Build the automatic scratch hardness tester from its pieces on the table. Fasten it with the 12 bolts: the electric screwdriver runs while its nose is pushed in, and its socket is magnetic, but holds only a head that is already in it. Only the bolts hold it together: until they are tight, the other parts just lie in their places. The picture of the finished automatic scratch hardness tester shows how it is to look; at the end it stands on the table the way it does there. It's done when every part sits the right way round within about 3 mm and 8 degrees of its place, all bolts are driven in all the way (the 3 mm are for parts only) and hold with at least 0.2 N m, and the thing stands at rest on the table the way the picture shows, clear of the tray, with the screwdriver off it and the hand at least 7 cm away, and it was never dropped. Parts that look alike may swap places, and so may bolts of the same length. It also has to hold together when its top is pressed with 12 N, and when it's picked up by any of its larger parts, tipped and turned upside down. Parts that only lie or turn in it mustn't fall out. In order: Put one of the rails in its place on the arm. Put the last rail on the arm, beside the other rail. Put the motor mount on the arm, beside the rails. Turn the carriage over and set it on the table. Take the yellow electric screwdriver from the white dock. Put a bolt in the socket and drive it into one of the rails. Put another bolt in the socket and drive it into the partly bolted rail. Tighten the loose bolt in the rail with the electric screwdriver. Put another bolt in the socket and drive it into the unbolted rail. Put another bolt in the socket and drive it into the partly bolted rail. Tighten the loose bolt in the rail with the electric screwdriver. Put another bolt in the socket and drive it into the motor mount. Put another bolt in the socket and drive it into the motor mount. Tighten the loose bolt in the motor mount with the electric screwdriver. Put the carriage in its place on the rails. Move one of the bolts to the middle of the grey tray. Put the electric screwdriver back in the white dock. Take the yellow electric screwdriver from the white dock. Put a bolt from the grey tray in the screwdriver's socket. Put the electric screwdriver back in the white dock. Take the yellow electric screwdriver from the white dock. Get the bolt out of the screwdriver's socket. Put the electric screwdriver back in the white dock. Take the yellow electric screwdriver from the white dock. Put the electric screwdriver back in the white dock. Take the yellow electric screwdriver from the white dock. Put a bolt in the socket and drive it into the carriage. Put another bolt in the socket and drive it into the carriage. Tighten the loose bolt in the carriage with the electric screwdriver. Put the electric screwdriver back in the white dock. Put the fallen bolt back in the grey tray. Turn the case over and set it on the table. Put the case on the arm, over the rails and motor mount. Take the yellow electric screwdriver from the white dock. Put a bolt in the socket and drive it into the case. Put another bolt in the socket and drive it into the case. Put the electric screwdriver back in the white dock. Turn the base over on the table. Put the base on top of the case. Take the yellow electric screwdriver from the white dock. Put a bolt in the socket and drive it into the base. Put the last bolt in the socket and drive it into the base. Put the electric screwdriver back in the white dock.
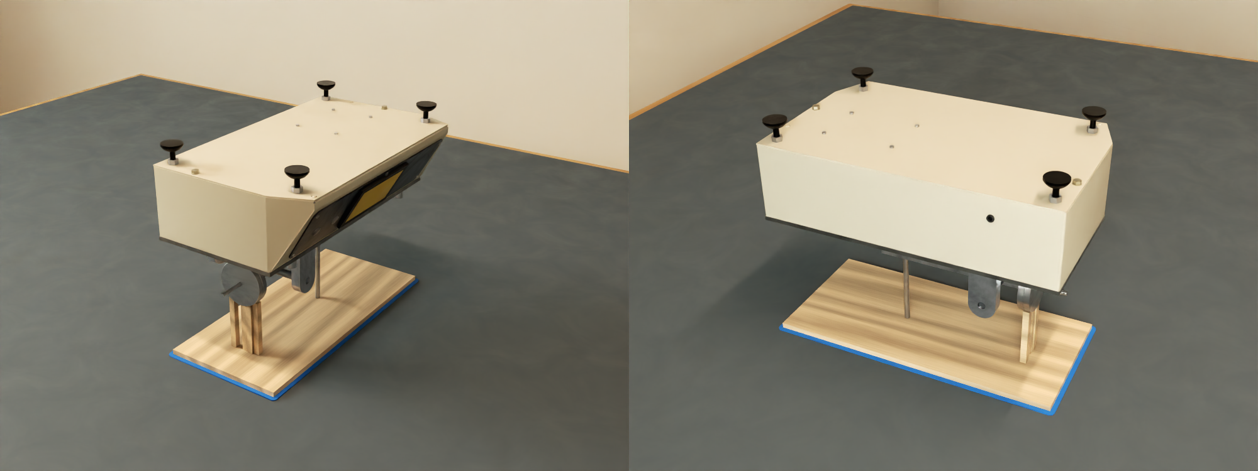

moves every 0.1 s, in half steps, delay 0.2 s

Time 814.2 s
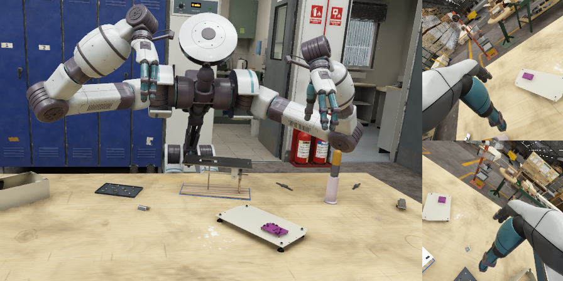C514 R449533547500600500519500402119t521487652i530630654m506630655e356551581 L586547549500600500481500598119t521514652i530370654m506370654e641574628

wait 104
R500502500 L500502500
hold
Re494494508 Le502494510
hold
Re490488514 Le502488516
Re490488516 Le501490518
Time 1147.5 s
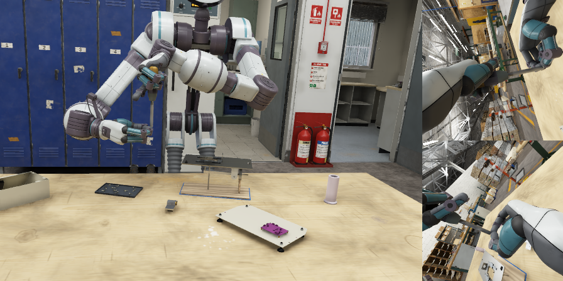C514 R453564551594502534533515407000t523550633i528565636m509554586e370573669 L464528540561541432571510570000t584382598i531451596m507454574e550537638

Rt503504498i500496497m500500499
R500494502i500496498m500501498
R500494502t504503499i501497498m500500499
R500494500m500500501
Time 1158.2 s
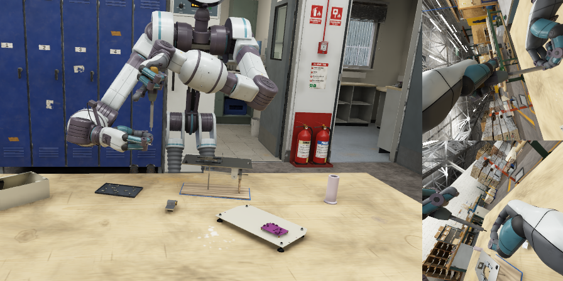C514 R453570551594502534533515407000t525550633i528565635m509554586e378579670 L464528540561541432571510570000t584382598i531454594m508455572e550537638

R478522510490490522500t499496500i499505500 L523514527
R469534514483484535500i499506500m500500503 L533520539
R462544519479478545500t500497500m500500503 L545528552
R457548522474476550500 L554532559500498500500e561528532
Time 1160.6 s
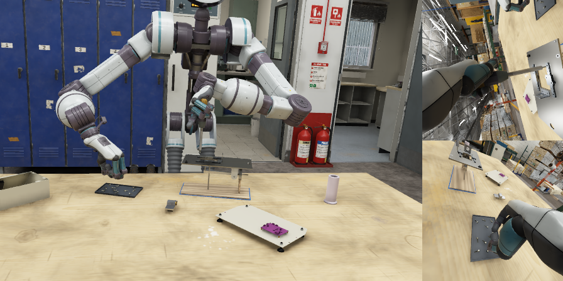C514 R416616572507599510582499443000t524546633i527571635m509554593e345559682 L505557586562541433571510570000t584382598i531454594m508455572e596558672

hold
hold
hold
hold
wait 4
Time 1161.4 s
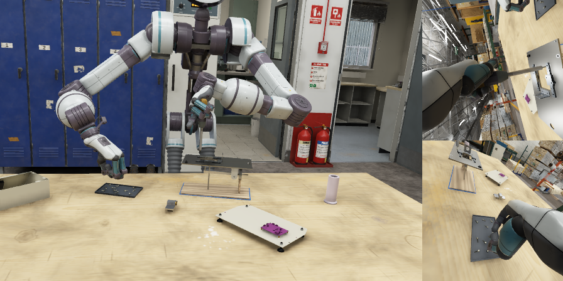C514 R416616572507599510582500443000t524546633i527571635m509554593e345559682 L505557586562541433571510570000t584382598i531454594m508455572e596558672

hold
hold
hold
hold
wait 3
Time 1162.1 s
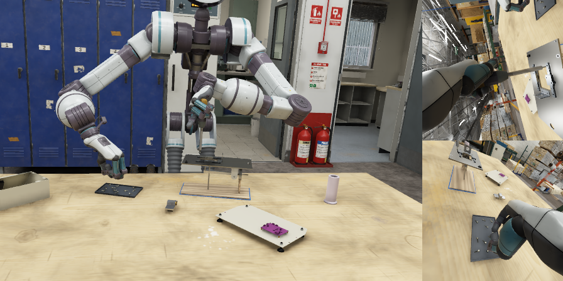C514 R416616572507599510582500443000t524546633i527571635m509554593e345559682 L505557586562541433571510570000t584382598i531454594m508455572e596558672

hold
hold
hold
hold
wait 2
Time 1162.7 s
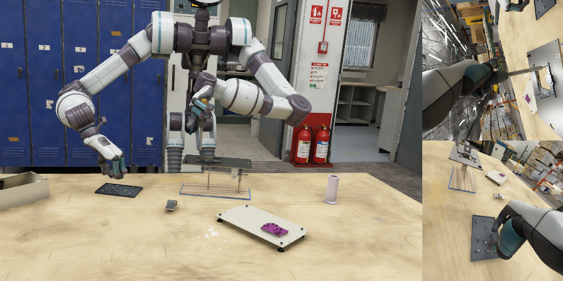C514 R416616572507599510582500443000t524546633i527571635m509554593e345559682 L505557586562541433571510570000t584382598i531454594m508455572e596558672

hold
hold
hold
hold
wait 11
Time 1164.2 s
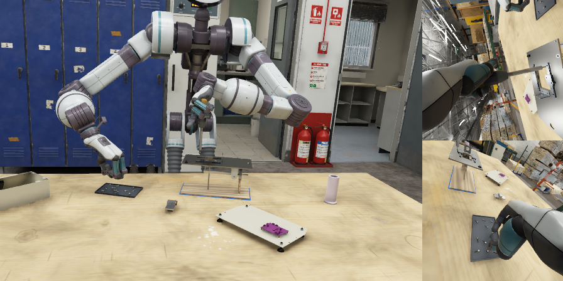C514 R416616572507599510582500443000t524546633i527571635m509554593e345559682 L505557586562541433571510570000t584382598i531454594m508455572e596558672

hold
hold
hold
hold
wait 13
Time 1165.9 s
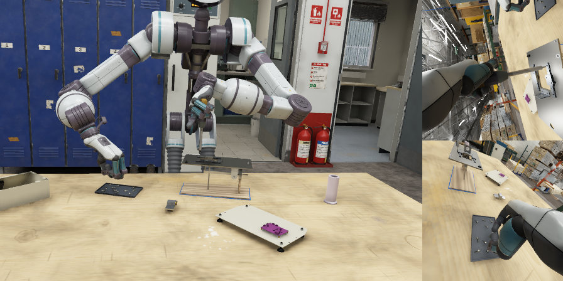C514 R416616572507599510582500443000t524546633i527571635m509554593e345559682 L505557586562541433571510570000t584382598i531454594m508455572e596558672

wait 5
L500500502
L500504502
L500510502
L500514502
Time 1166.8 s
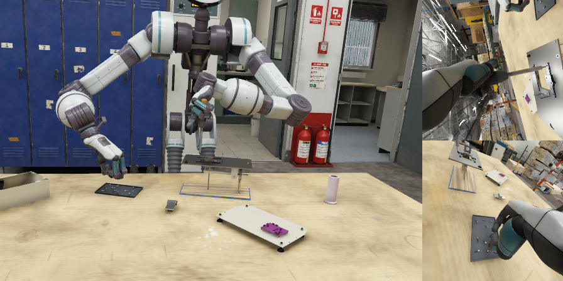C514 R416616572507599510582500443000t524546633i527571635m509554593e345559682 L505557586562541433571510570000t584382598i531454594m508455572e596558672

L498514502
L498514500e502498500
L498512500
L500508500
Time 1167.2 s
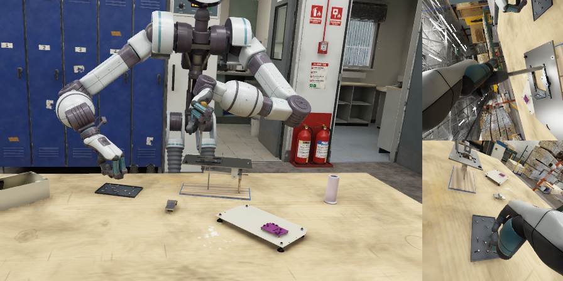C514 R416616572507599510582500443000t524546633i527571635m509554593e345559682 L504561586561541433571510570000t584382598i531454594m508455572e596559674

hold
L500504500
R500500500
L500504500
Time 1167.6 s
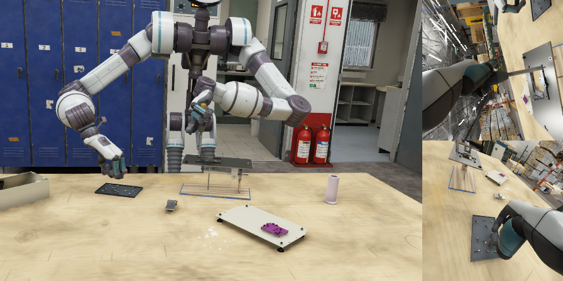C514 R416616572507599510582500443000t524546633i527571635m509554593e345558682 L504562586561541433571510570000t584382598i531454594m508456572e596559674

L500504500
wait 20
R500500500
hold
hold
hold
hold
hold
hold
hold
hold
hold
hold
hold
L500502500
L500500500
L500496500
L500492498502500498500
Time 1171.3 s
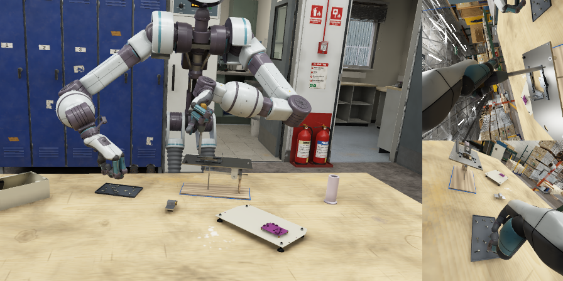C514 R416616572507599510582500443000t524546633i527571635m509554593e345558682 L504562586561542433571510570000t584382598i531454594m508456572e596559674

L499488494
L498488491
L500496490
L500498488
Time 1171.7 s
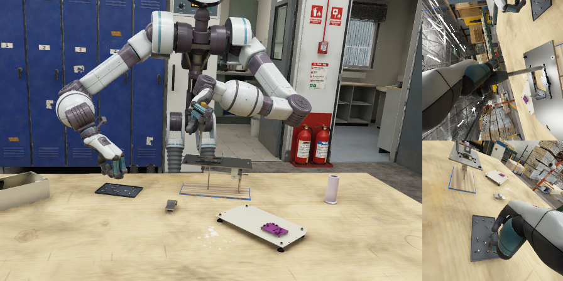C514 R416616572507599510582499443000t524546633i527571635m509554593e345558682 L504560585562542433571508570000t584382598i531454594m508456572e596558673

L500502490
L499502494
L500504498
L500502500
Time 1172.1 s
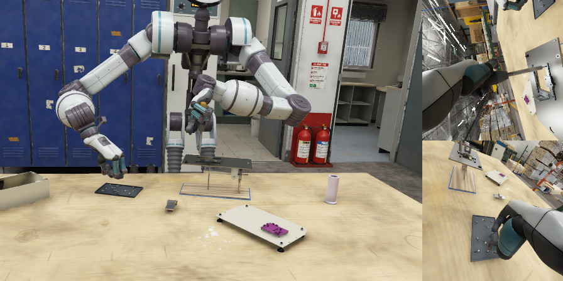C514 R416616572507599510582500443000t524546633i527571635m509554593e345558682 L504560583562541433571508570000t584382598i531454594m508456572e595558672

L499502504
hold
L500498498
L501498494
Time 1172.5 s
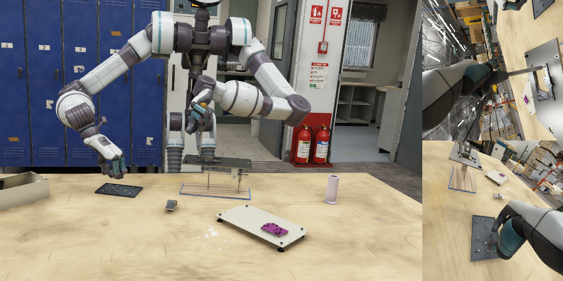C514 R416616572507599510582500443000t524546633i527571635m509554593e345558682 L504561583562541433571508570000t584382598i531454594m508456572e595558672

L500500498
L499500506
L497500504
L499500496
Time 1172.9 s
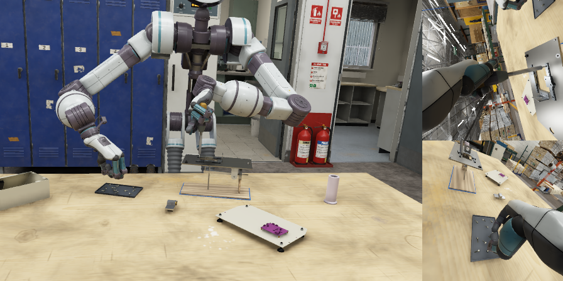C514 R416616572507599510582500443000t524546633i527571635m509554593e345558682 L504561582562542433571508570000t584382598i531454594m508456572e595558672

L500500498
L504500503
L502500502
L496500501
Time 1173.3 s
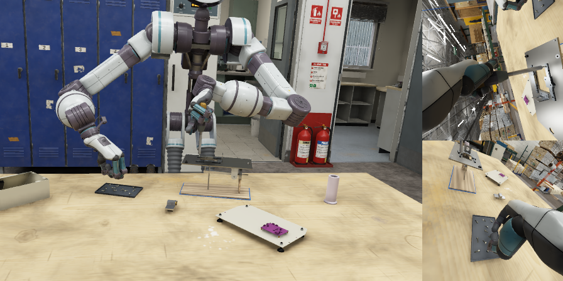C514 R416616572507599510582500443000t524546633i527571635m509554593e345558682 L504561582562542433571508570000t584382598i531454594m508456572e595558672

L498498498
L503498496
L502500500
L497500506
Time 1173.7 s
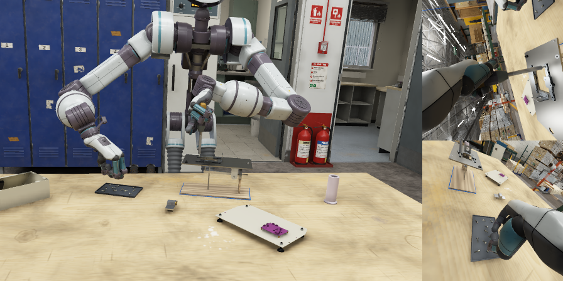C514 R416616572507599510582500443000t524546633i527571635m509554593e345558682 L504561582562541433571508570000t584382598i531454594m508456572e595559672

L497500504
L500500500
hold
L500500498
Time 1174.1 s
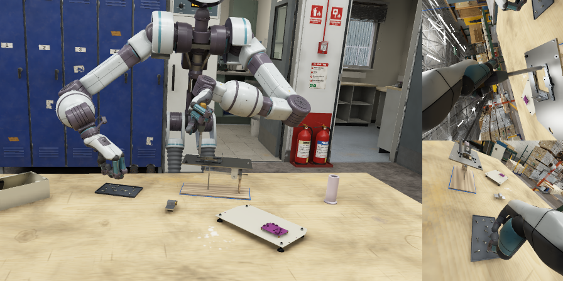C514 R416616572507599510582500443000t524546633i527571635m509554593e345558682 L504561583562542433571508570000t584382598i531454594m508456572e595559672

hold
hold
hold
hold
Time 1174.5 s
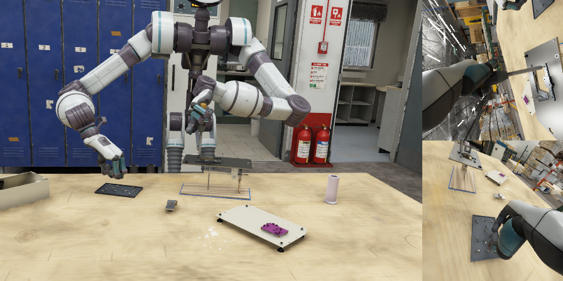C514 R416616572507599510582500443000t524546633i527571635m509554593e345558682 L504561582562541433571508570000t584382598i531454594m508456572e595559672

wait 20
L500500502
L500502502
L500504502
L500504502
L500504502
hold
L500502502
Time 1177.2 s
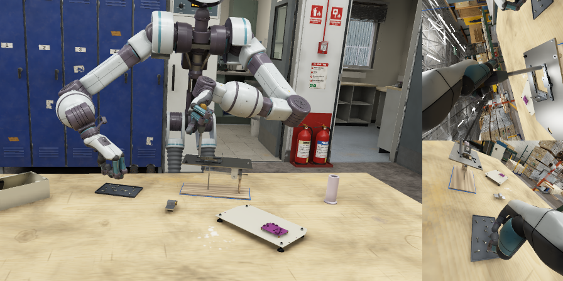C514 R416616572507599510582500443000t524546633i527571635m509554593e345558682 L504562583562541433571508570000t584382598i531454594m508456572e595559673

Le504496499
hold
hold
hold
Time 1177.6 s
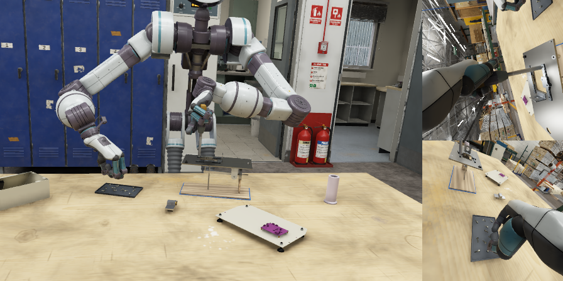C514 R416616572507599510582500443000t524546633i527571635m509554593e345558682 L504562583562542433571509570000t584382598i531454594m508456572e596559673

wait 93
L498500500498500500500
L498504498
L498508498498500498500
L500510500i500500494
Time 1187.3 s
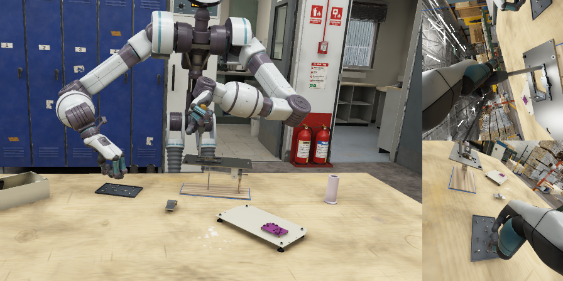C514 R416616572507599510582500443000t524546633i527571635m509554593e345558682 L504562583562541433571509570000t584382598i531454594m508456572e596559673

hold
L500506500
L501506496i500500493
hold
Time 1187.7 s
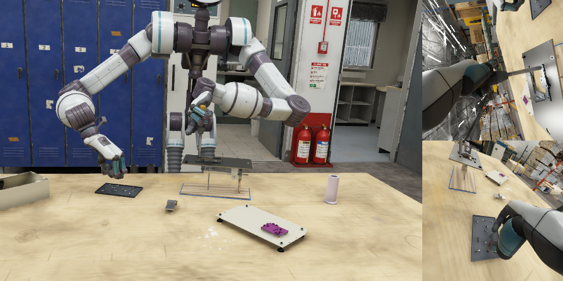C514 R416616572507599510582500443000t524546633i527571635m509554593e345558682 L504563583562541433571508570000t584382598i531454593m508456571e595559673

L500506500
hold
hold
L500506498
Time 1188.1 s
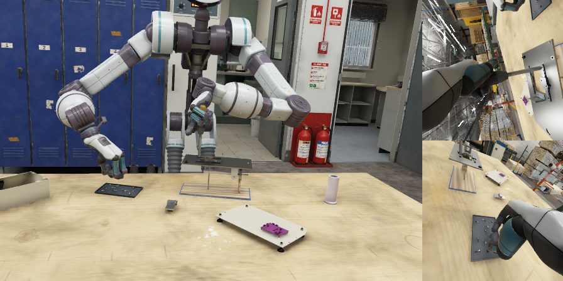C514 R416616572507599510582500443000t524546633i527571635m509554593e345558682 L504563583561541433571508570000t584382598i531455593m508456571e595559673

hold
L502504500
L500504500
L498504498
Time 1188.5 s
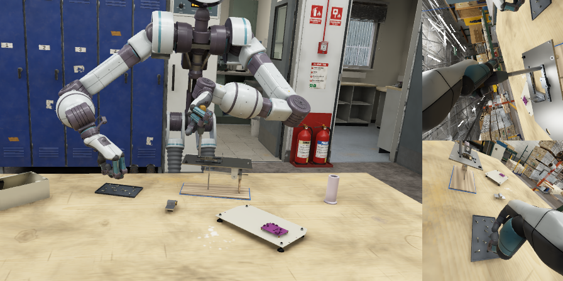C514 R416616572507599510582500443000t524546633i527571635m509554593e345558682 L504563583561541433571508570000t584382598i531455593m508456571e595559673

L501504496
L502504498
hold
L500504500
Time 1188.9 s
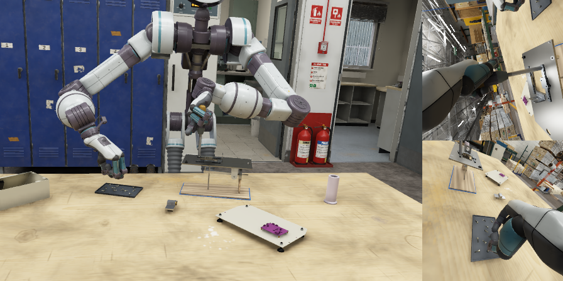C514 R416616572507599510582500443000t524546633i527571635m509554593e345558682 L504563583562541433571508570000t584382598i531455593m508456571e595559673

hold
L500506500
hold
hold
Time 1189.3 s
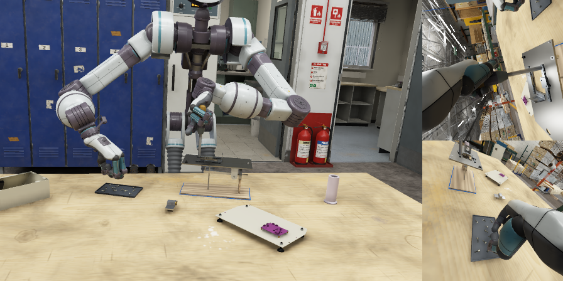C514 R416616572507599510582499443000t524546633i527571635m509554593e345558682 L504563583562541433571508570000t584382598i531455593m508456571e595559673

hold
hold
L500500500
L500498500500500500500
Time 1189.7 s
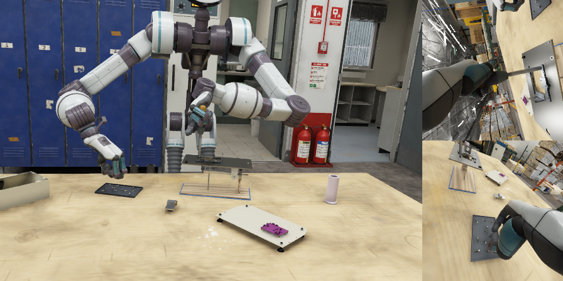C514 R416616572507599510582499443000t524546633i527571635m509554593e345558682 L504563583562541433571508570000t584382598i531455593m508456571e595559673

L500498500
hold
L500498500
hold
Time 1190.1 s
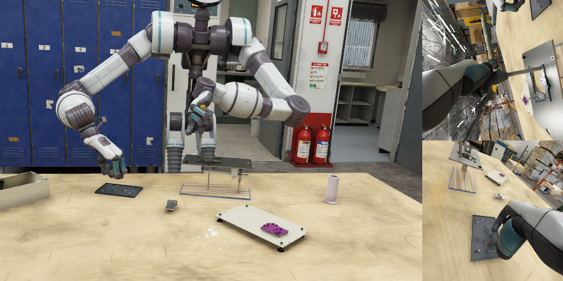C514 R416616572507599510582500443000t524546633i527571635m509554593e345558682 L504563583561542433571508570000t584382598i531455593m508456571e595559673

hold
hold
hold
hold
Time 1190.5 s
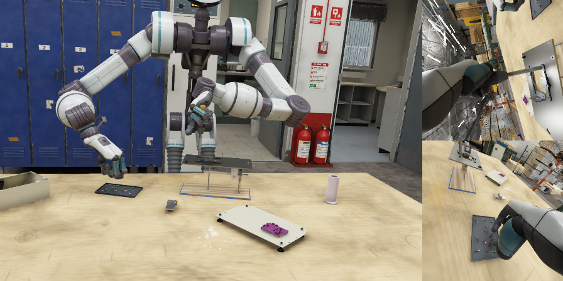C514 R416616572507599510582499443000t524546633i527571635m509554593e345558682 L504563583562541433571508570000t584382598i531455593m508456571e595559673

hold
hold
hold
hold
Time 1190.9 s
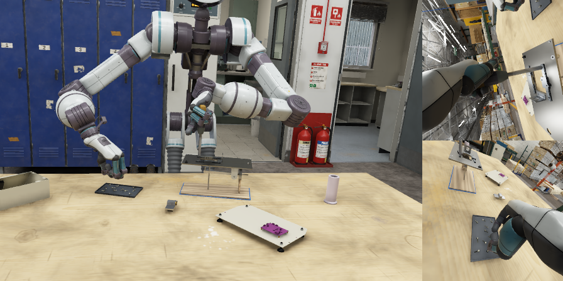C514 R416616572507599510582499443000t524546633i527571635m509554593e345558682 L504563583562541433571508570000t584382598i531455593m508456571e595559673

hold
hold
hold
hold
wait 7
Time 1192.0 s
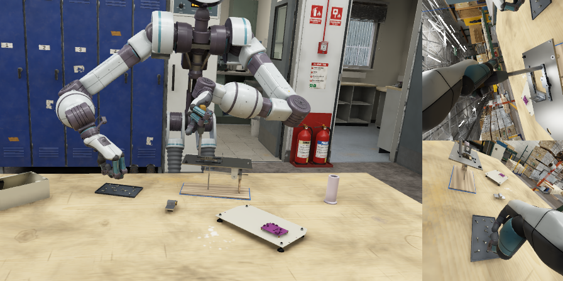C514 R416616572507599510582500443000t524546633i527571635m509554593e345558682 L504563583562541433571508570000t584382598i531455593m508456571e595559673

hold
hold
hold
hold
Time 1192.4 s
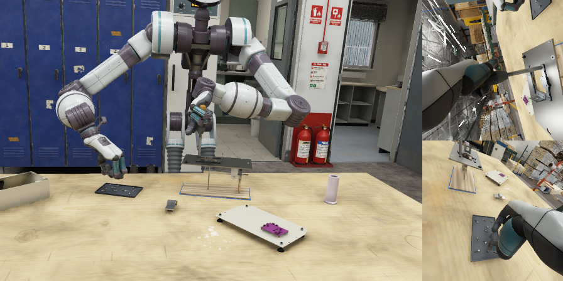C514 R416616572507599510582500443000t524546633i527571635m509554593e345558682 L504563583562541433571508570000t584382598i531455593m508456571e595559673

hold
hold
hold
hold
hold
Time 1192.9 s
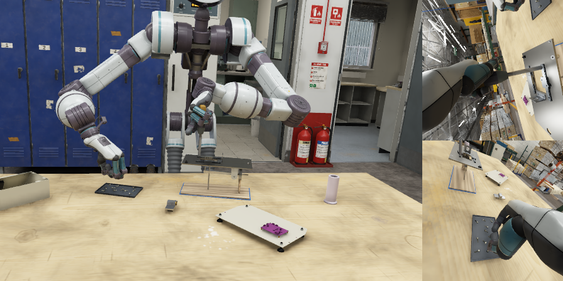C514 R416616572507599510582500443000t524546633i527571635m509554593e345558682 L504563583562541433571508570000t584382598i531455593m508456571e595559673

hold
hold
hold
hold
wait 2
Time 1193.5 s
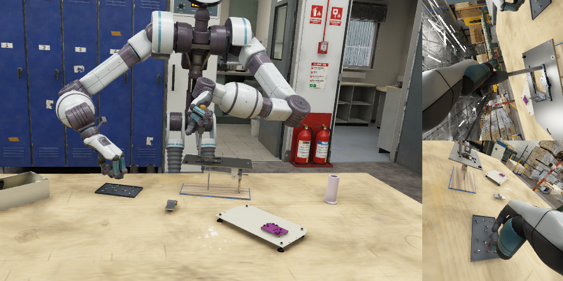C514 R416616572507599510582500443000t524546633i527571635m509554593e345558682 L504563583562541433571508570000t584382598i531455593m508456571e595559673

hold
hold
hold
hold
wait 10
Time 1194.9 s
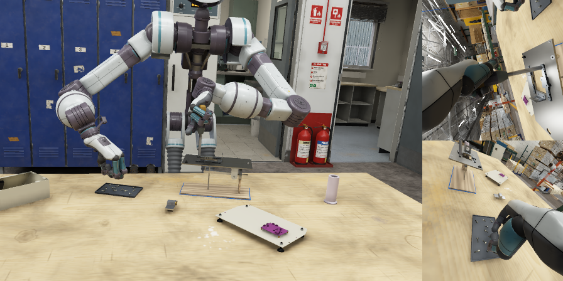C514 R416616572507599510582500443000t524546633i527571635m509554593e345558682 L504563583562541433571508570000t584382598i531455593m508456571e595559673

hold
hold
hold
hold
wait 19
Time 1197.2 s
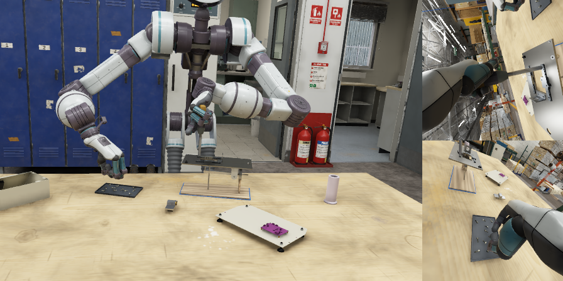C514 R416616572507599510582500443000t524546633i527571635m509554593e345558682 L504563583562541433571508570000t584382598i531455593m508456571e595559673

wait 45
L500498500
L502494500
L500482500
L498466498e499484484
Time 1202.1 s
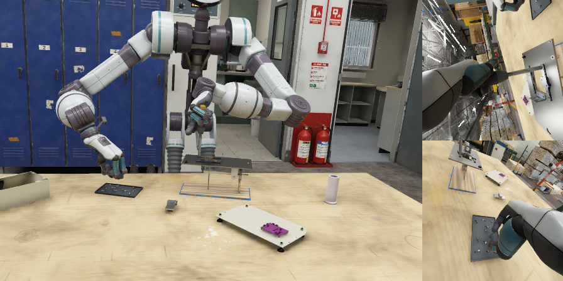C514 R416616572507599510582500443000t524546633i527571635m509554593e345558682 L504563583562541433571508570000t584382598i531455593m508456571e595559673

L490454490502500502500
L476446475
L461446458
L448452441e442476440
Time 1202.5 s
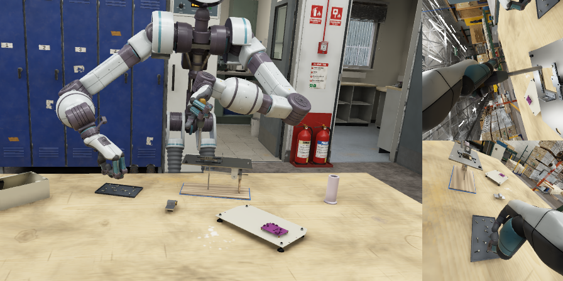C514 R416616572507599510582500443000t524546633i527571635m509554593e345558682 L503555581561541433571509570000t584382598i531455593m508456571e595557670

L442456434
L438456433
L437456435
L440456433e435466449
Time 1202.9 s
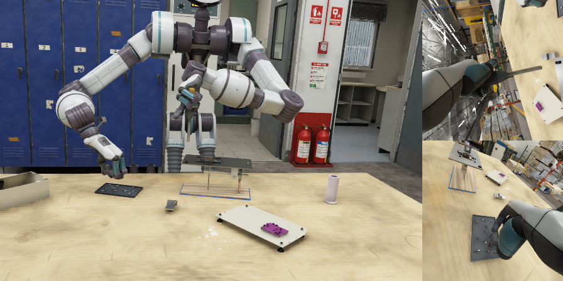C514 R416616572507599510582500443000t524546633i527571635m509554593e345558682 L492545569562541433571508570000t584382598i531455593m508456571e583552658

R501500494500498500500 L440458431
R502500480500494500500 L440458431
R504500458500490500500 L441460436
R506498436500486500500 L447462439e442462464
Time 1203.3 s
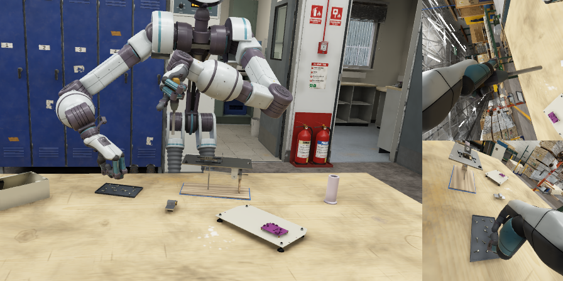C514 R416616571507599510583500444000t524546633i527571635m509554593e345558682 L479536554562541433570508571000t584382598i531455593m508456571e568546647

R509498432500484500500 L457468449
R506500448500486502500 L470480464
R502500470500492502500 L485490481
hold
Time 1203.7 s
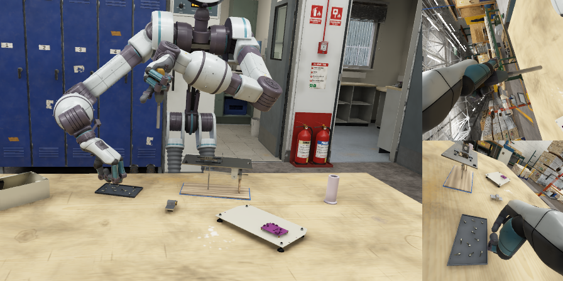C514 R417616559506599511588500453000t524546633i527571635m509554593e353560670 L468529542562541434570508571000t584382598i531455593m508456571e555538639

L500496502
hold
hold
R500500498
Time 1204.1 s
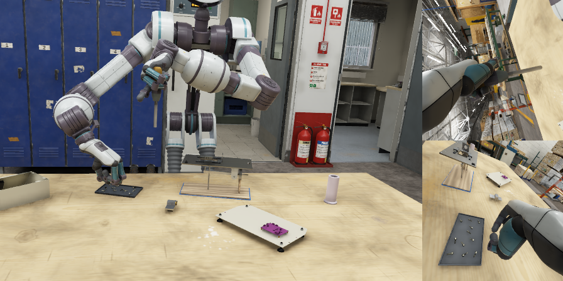C514 R417616557505599511589500455000t524546633i527571635m509554593e356560666 L467528541562541433571508570000t584382598i531455593m508456571e552537638

hold
hold
hold
hold
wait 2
